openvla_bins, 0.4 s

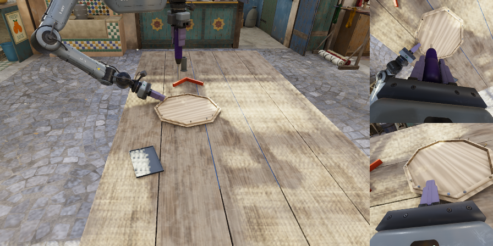R -116 -129 1238, 90 38 22, -2 53 -84, 0. L -28 -354 1059, -1 84 54, 64 42 -64, 34. Base. Camera 595, 1 -84 -54

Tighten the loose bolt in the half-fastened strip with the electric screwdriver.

128 128 128 128 128 128 0 96 144 176 128 128 128 3 128 128 128
